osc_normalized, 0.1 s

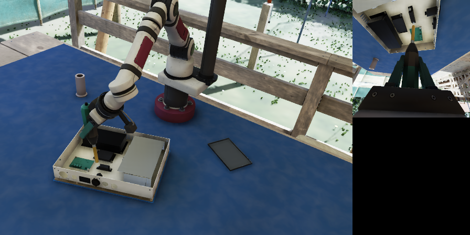R 454 -26 160, -1 -56 -83, 100 3 -4, 34. Camera 969 546 768, -71 -39 -58, -54 84 9

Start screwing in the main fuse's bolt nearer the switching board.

[0.010, -0.024, -0.010, 0.040, 0.020, -0.001, 1.00]
